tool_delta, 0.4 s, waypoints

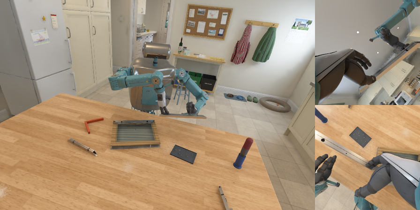R 123 519 943, 48 63 61, -13 74 -66, 83, tips 15 -1 124, 24 95 126, 6 100 125. L 268 545 926, -27 0 -96, 21 98 -6, 32, tips 15 -24 124, 24 -70 125, 7 -71 125. Base. Camera 1501, 5 48 87, 99 -10 0

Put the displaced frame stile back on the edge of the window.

R500500500500500500499t500500500i500499500m501500499 L500500500500500500499t500500500m500500500 B500500500
